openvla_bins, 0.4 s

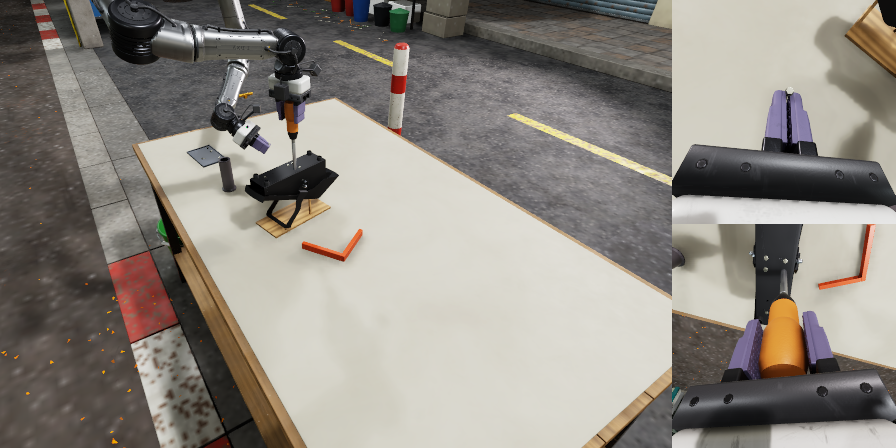R -118 -287 1121, 0 79 61, 89 28 -36, 37. L -249 -268 1489, 80 56 20, -23 59 -78, 2. Base. Camera 788, 0 -80 -61

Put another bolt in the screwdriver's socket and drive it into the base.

126 115 123 128 128 128 0 128 128 128 128 128 128 0 128 128 128
